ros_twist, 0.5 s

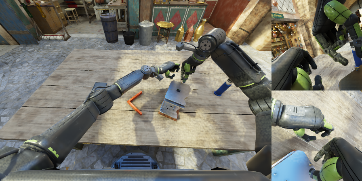R 499 -269 187, -36 4 -93, 93 -11 -36, 9, tips 15 30 124, 15 64 126, 7 43 75, -10 41 66, -22 39 60. L 585 -264 150, 6 -74 -67, -51 55 -66, 7, tips 18 -31 106, 18 -63 108, 6 -43 74, -9 -40 66, -21 -39 60. Base. Head 0 50. Camera 101 -3 562, 64 0 -77, 0 -100 0

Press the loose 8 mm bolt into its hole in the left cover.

right_twist: {linear: {x: -0.001, y: 0.002, z: -0.026}, angular: {x: 0.00, y: 0.00, z: 0.00}}
right_gripper: {position: 0.009}
right_thumb: {thumb_x: 0.000, thumb_y: 0.000, thumb_z: 0.000}
right_index: {index_x: 0.000, index_y: 0.000, index_z: 0.000}
right_middle: {middle_x: 0.000, middle_y: 0.000, middle_z: 0.000}
right_ring: {ring_x: 0.000, ring_y: 0.000, ring_z: 0.000}
right_little: {little_x: 0.000, little_y: 0.000, little_z: 0.000}
left_twist: {linear: {x: 0.000, y: 0.000, z: 0.000}, angular: {x: 0.00, y: 0.00, z: 0.00}}
left_gripper: {position: 0.007}
left_thumb: {thumb_x: 0.000, thumb_y: 0.000, thumb_z: 0.000}
left_index: {index_x: 0.000, index_y: 0.000, index_z: 0.000}
left_middle: {middle_x: 0.000, middle_y: 0.000, middle_z: 0.000}
left_ring: {ring_x: 0.000, ring_y: 0.000, ring_z: 0.000}
left_little: {little_x: 0.000, little_y: 0.000, little_z: 0.000}
cmd_vel: {linear: {x: 0.000, y: 0.000}, angular: {z: 0.000}}
head: {pan: 0.00, tilt: 0.00}
